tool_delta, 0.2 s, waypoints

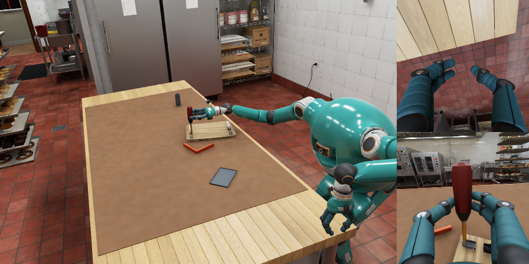R -100 747 1707, -95 1 -30, -30 -1 95, 24, tips 0 -21 146, 12 21 146, -12 20 146. L 430 838 832, 0 100 0, 100 0 6, 29, tips 0 24 145, 12 -22 146, -12 -23 146. Base. Camera 1669, -3 45 89, 100 7 0

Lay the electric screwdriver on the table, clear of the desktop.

R522494501501498500485t500523490i500482493m500480492 L500500500t500500500i500499500m500500500
